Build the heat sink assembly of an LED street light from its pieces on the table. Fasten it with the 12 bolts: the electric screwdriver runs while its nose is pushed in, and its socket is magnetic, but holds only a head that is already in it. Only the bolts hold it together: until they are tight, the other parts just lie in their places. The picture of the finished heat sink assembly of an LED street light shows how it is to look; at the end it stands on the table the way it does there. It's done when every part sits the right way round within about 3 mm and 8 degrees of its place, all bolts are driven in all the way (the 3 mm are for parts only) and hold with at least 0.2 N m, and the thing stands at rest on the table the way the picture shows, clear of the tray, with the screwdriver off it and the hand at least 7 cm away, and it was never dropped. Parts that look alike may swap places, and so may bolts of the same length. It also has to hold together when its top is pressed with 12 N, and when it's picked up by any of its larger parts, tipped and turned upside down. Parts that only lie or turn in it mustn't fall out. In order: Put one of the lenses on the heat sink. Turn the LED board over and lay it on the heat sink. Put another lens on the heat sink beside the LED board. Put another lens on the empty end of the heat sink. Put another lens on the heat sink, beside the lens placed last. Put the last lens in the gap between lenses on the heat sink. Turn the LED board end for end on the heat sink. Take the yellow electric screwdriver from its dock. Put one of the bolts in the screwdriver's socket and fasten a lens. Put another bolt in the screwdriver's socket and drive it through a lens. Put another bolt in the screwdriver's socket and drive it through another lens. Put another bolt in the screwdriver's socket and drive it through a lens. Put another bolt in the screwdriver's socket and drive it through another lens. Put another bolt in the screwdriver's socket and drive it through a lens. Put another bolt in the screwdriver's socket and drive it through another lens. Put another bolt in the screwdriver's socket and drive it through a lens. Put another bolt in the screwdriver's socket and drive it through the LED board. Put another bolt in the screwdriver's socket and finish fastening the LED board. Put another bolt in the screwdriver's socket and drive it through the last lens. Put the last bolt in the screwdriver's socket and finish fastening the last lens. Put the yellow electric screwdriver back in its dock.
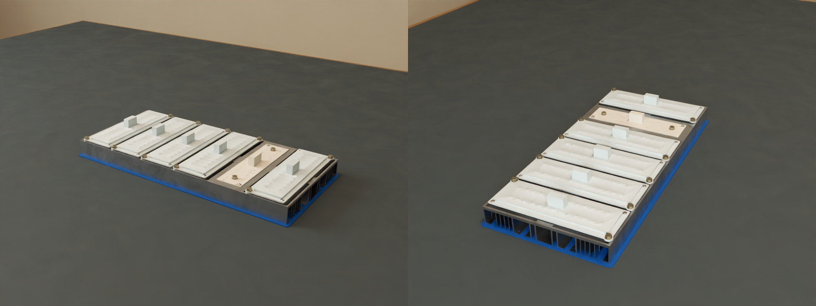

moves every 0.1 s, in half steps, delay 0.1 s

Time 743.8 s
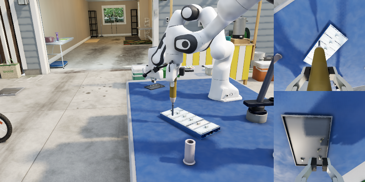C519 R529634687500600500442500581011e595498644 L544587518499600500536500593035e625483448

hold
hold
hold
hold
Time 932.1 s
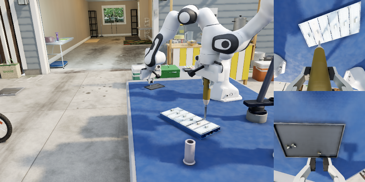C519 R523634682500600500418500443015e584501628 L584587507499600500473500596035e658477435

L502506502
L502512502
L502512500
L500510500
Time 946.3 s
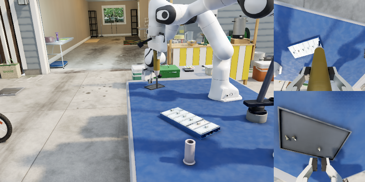C519 R522634682500600500438500422008e584501630 L524555540499600500473500596035e612491458

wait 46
R498504502500492500500
R496510502500484500500
R496516502500480500500
R494520500498480500500
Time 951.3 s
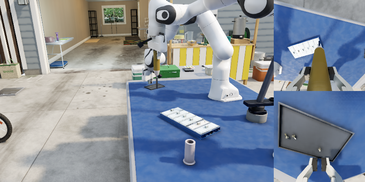C519 R522636682500600500446500416008e584502631 L524555540499600500473500596035e612491458

R496518502498486500500
R498516500
R498512500
R500510500
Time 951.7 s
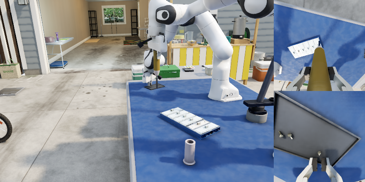C519 R521639682501600499451499413008e582504633 L524555540499600500473500596035e612491458

R500506500
R500506500e502502512
hold
R500502500
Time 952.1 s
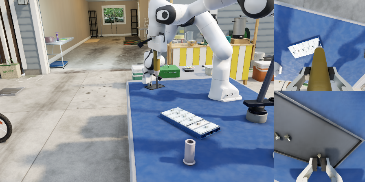C519 R521641683500600499451500413008e582505634 L524555540499600500473500596035e612491458

hold
hold
R500500500500500500497
hold
hold
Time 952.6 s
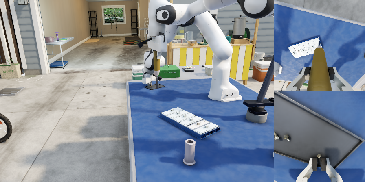C519 R521641682500600499451499413008e582505635 L524555540499600500473500596035e612491458

hold
hold
hold
hold
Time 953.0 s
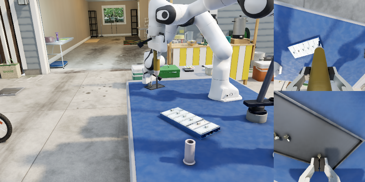C519 R521641682500600499451499413002e582505635 L524555540499600500473500596035e612491458

hold
hold
hold
hold
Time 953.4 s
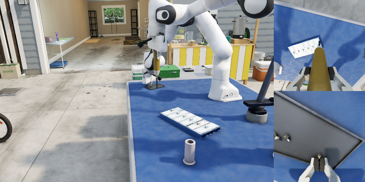C519 R521641682500600499451499413002e582505635 L524555540499600500473500596035e612491458

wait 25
R500488500
R500472502
R500450502498502502500
R500436500492506500500
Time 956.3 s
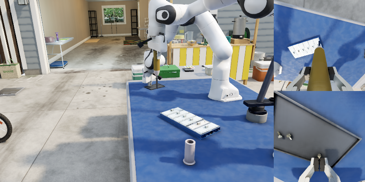C519 R521638683500600499451499413002e583503634 L524555540499600500473500596035e612491458

R504422486482514497500
R511416468470522495500
R520428443466524493500
R531454417468522493500
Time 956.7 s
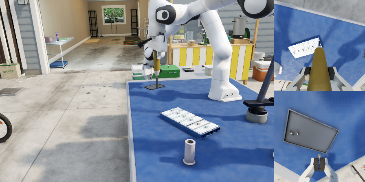C519 R522623679500599487443490419002e593495633 L524555540499600500473500596035e612491458

R537476397470520491500
R541486397472520491500
R539492395472518489500
R540494393472518489500
